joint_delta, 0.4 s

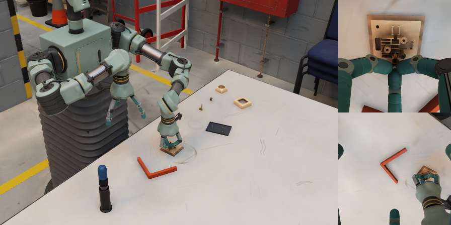R joints 99 34 -77 113 -123 130 124, 431 -137 280, 0 0 -100, 0 100 0, 142, tips 0 -82 147, 71 41 147, -71 41 147. L joints 74 16 -88 85 -142 111 67, 511 58 33, -2 8 -100, 84 55 2, 2, tips 0 11 133, 10 -6 133, -3 -2 130. Torso joints 330. Base. Camera 1406 -1093 1204, -51 65 -56, 78 62 2

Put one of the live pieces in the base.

L472525542522495474554498t500493495i493508493m502502498 B500500500
